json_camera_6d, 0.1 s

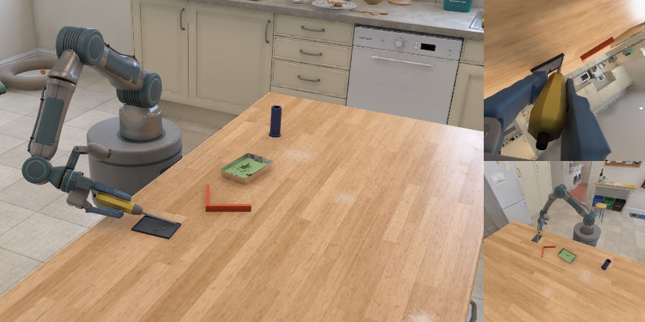R -319 109 1682, 94 33 12, 29 -91 29, 30. Base. Camera 914, 3 -90 -44
{"arm": {"position": [-0.319, 0.109, 1.682], "rotation": [-0.204, 0.235, 0.950, 0.289, -0.913, 0.287], "gripper": 0.030}, "base": [0.000, 0.000, 0.000]}

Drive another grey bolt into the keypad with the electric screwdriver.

{"arm": {"position": [-0.316, 0.109, 1.680], "rotation": [-0.213, 0.231, 0.949, 0.289, -0.913, 0.287], "gripper": 0.021}, "base": [0.000, 0.000, 0.000]}
